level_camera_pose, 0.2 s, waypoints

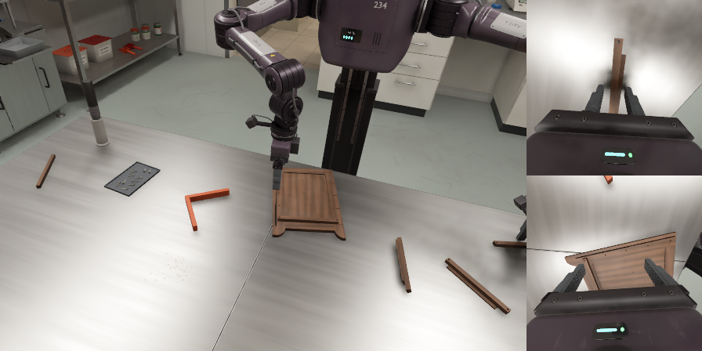R 72 619 837, -1 100 1, 16 0 99, 110. L 737 714 684, -1 100 0, 4 0 100, 37. Base. Camera 1490, 3 60 80, 100 -4 0
R518655459499600501516500599110 L684678421499600500504500600037 B500500500

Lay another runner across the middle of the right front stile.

R518655459500600501516499599110 L684678421499600500504500600003
